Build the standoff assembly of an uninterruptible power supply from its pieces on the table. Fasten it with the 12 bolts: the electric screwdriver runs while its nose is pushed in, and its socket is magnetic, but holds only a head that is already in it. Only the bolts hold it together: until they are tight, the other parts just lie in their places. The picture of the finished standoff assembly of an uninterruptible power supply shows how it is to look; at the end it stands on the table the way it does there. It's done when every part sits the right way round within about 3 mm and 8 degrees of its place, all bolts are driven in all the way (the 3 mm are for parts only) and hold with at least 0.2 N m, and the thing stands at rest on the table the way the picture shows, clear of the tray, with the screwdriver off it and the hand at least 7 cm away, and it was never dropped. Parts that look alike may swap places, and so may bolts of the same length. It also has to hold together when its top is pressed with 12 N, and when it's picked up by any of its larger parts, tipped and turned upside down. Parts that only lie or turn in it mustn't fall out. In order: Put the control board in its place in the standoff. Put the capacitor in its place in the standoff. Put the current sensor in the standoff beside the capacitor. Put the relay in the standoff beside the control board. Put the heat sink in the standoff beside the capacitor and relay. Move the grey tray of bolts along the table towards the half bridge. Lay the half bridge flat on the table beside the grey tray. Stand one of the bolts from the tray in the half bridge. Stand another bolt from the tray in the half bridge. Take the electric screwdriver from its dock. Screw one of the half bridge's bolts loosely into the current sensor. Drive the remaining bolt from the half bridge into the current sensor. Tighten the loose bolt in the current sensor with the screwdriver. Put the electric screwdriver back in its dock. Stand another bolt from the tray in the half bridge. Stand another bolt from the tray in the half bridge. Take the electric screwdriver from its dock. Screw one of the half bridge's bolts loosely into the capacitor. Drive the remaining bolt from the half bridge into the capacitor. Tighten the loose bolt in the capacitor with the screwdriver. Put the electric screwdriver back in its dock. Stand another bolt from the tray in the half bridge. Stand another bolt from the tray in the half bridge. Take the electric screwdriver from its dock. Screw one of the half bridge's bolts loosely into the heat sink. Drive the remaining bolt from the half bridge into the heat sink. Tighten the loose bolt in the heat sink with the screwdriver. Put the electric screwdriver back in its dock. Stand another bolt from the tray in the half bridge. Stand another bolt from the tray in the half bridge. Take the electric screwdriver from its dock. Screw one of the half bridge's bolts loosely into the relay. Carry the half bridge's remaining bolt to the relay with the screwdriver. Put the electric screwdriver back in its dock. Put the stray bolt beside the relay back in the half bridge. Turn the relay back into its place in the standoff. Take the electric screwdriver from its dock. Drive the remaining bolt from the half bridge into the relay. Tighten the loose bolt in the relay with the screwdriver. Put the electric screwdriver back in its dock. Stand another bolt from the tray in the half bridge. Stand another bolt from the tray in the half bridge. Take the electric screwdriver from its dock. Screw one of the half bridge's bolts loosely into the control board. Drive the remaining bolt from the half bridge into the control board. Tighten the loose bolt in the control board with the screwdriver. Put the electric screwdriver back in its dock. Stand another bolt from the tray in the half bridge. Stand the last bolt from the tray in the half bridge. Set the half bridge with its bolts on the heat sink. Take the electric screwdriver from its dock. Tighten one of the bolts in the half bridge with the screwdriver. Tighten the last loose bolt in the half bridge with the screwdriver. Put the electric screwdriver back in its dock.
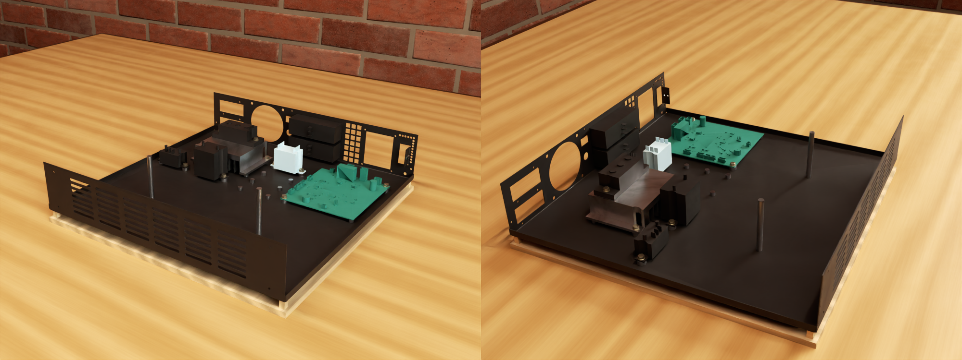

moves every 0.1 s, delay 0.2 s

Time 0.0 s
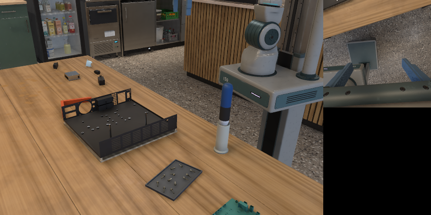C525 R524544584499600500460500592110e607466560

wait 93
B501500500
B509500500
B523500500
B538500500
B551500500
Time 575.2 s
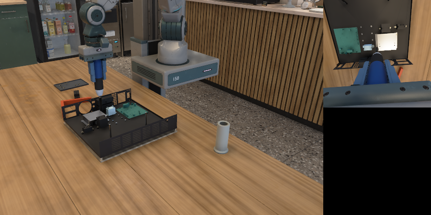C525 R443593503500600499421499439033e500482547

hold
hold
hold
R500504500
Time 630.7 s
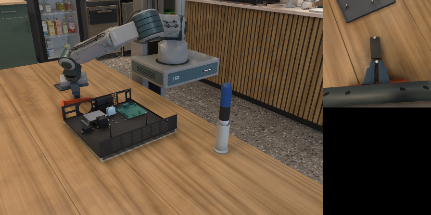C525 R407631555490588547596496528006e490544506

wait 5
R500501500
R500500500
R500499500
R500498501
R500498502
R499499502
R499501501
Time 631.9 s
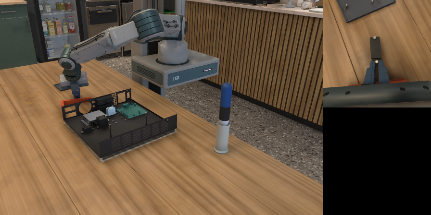C525 R407631555490588547596496528006e490544506

R500502501
R500502500
R500502500
hold
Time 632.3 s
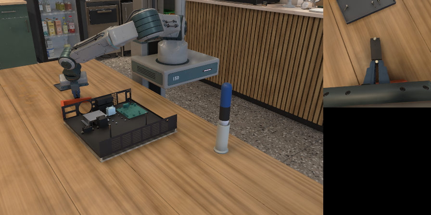C525 R406631556490588547596496528006e489544507

hold
hold
hold
hold
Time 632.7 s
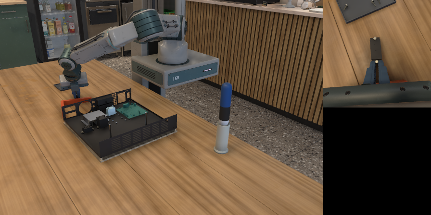C525 R406632556490588547596496528006e489544506

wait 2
R501501500
R501502500
R500503500
hold
R500501500
hold
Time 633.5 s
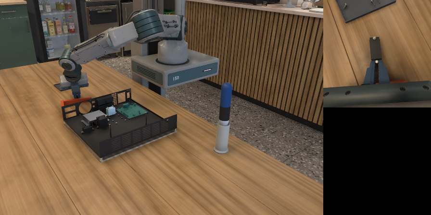C525 R406633556490588547596496528006e489545506

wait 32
R500500500500500500514
R500500500500500500506
hold
hold
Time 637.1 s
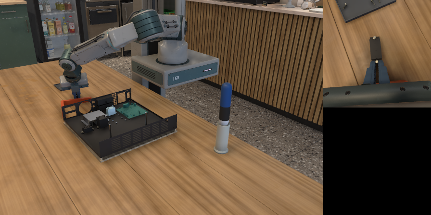C525 R406633556490588547596496528006e489545506

R500499500
R500494498
R502487496500499500500
R507476492500497500504
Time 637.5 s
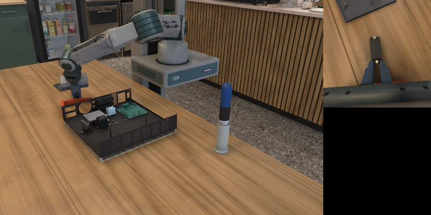C525 R406633556490588547596496528012e489545506

R513466488499495500500
R520459484498491500500
R525456481498488499504
R527454480498487499500e544463508
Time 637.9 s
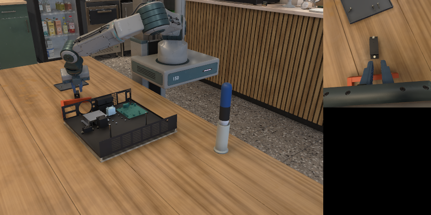C525 R410622552487588545594497533016e495538506

R526453479498487499500
R526453480498487498500
R527453480498487498506
R527454479498487498500
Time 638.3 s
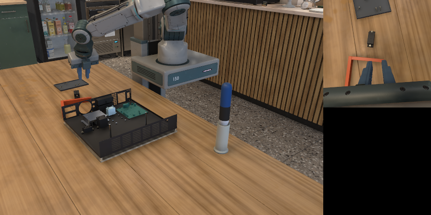C525 R421603543480590539586497550020e512523510

R527455476498486498500e540472522
R530459475498485498500
R533465474497485498505
R537474473497483497500
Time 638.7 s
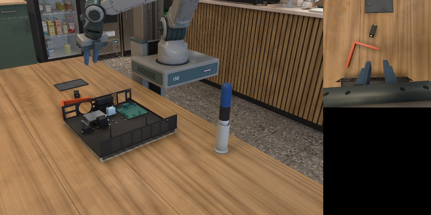C525 R432584535476592532575497567026e528509518

R540483471498481497500
R542492466498479496500e534487528
R544497463497478496504
R546500464497477495500
